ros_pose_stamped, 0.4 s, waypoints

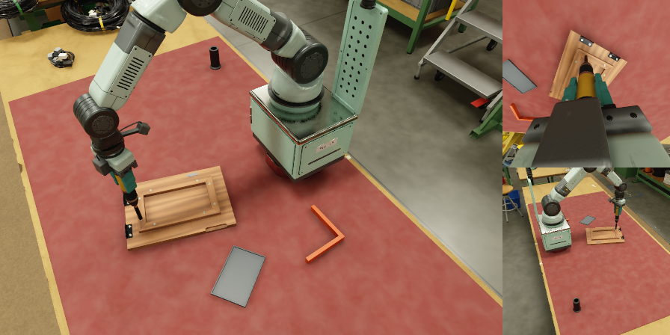R 530 -13 962, 0 0 -100, 37 -93 0, 32. Camera 552 655 1690, -33 -57 -76, -86 51 -1
pose: {position: {x: 0.5303, y: -0.0127, z: 0.9622}, orientation: {x: 0.982, y: 0.187, z: -0.001, w: 0.001}}
gripper: {position: 0.0318}

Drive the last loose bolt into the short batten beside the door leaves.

pose: {position: {x: 0.5302, y: -0.0127, z: 0.9578}, orientation: {x: 0.982, y: 0.187, z: -0.001, w: 0.001}}
gripper: {position: 0.0001}
